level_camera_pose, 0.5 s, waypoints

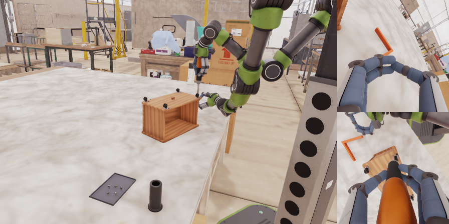R 174 256 1286, -2 100 -1, 51 0 -86, 18, tips 0 -17 144, 12 19 146, -12 16 146. L 199 477 1478, -80 29 52, 22 -67 71, 0, tips 0 5 129, 12 -4 131, -12 -4 131. Base. Camera 565, 1 35 94, 100 -4 0
R543564571498600499551500414018t500500500i500500500m500500500 L550619619420529552522433571000t500500500i500500500m500500500 B500500500

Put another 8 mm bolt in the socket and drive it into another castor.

R544567571499600498551499414003t500520491i500484495m500484494 L549619620420529552522433571000
